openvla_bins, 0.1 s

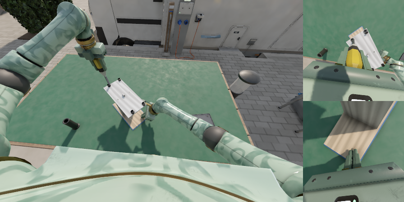R -60 106 715, -57 40 72, 9 -84 54, 2. L -265 -173 528, 1 54 84, 100 7 -5, 33. Base. Head 5 57. Camera 678, 0 -55 -84

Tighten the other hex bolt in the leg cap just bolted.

128 128 128 128 128 128 0 129 127 129 128 128 128 0 128 128 128 128 128
